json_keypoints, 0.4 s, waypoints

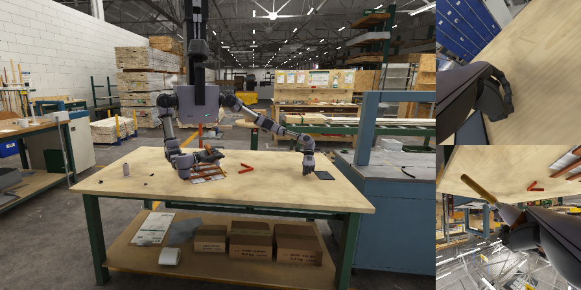R 482 27 1020, 27 80 53, -55 58 -60, 0, tips 35 63 103, 21 37 68, 5 36 68, -11 32 64, -25 30 61. L 403 639 768, 0 0 -100, -80 59 0, 0, tips 16 -41 107, 21 -53 109, 5 -44 67, -12 -42 60, -27 -39 54. Base. Camera 1646 -396 1384, -92 31 -26, 32 95 0
{"right": {"points": [449.4, -69.0, 956.1, 487.1, 21.4, 1026.1, 476.1, 33.1, 1014.2], "thumb": [35.0, 63.2, 102.6], "index": [21.1, 37.2, 68.2], "middle": [5.0, 35.9, 68.2], "ring": [-10.6, 31.6, 64.2], "little": [-25.3, 29.6, 61.2]}, "left": {"points": [403.0, 638.3, 888.0, 395.1, 644.7, 768.0, 411.2, 632.8, 768.0], "thumb": [16.0, -40.7, 107.4], "index": [21.4, -52.5, 108.6], "middle": [5.0, -44.1, 66.6], "ring": [-11.6, -41.7, 59.9], "little": [-27.5, -39.2, 53.9]}, "base": [0.0, 0.0, 0.000]}

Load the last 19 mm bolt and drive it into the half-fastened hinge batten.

{"right": {"points": [449.7, -69.1, 957.4, 487.5, 21.7, 1026.8, 476.4, 33.2, 1014.9], "thumb": [34.5, 65.5, 102.2], "index": [20.1, 44.3, 58.3], "middle": [7.0, 45.9, 57.3], "ring": [-9.6, 41.6, 53.2], "little": [-25.3, 38.6, 47.2]}, "left": {"points": [403.2, 638.2, 888.1, 395.3, 644.8, 768.1, 411.6, 632.7, 768.1], "thumb": [16.6, -42.9, 106.7], "index": [21.4, -49.0, 106.5], "ring": [-11.6, -41.6, 60.0], "little": [-27.3, -39.1, 53.5]}, "base": [-0.1, 0.0, 0.000]}
